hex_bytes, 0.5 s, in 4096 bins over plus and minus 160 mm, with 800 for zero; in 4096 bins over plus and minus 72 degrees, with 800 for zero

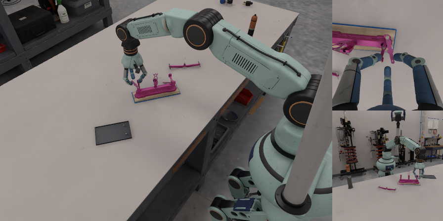R -152 749 910, 0 100 0, -99 0 15, 32, tips 0 -24 147, 21 12 146, -20 12 146. Base. Camera 836, 0 73 69, 100 1 0

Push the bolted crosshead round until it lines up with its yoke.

800800800800800800C738008008007F37F4804800800800800800800
